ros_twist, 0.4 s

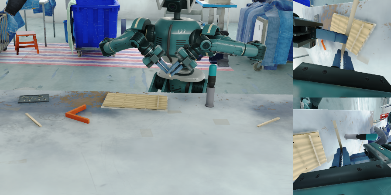R 444 100 176, -31 64 -70, -31 63 71, 5. L 478 132 177, 31 -64 -71, -30 64 -71, 9. Base. Camera 2154 696 705, -87 -36 -35, -39 92 3

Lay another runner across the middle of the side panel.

right_twist: {linear: {x: 0.000, y: 0.000, z: 0.000}, angular: {x: 0.00, y: 0.00, z: 0.00}}
right_gripper: {position: 0.000}
left_twist: {linear: {x: 0.000, y: -0.001, z: 0.002}, angular: {x: 0.00, y: 0.00, z: 0.00}}
left_gripper: {position: 0.026}
cmd_vel: {linear: {x: 0.000, y: 0.000}, angular: {z: 0.000}}
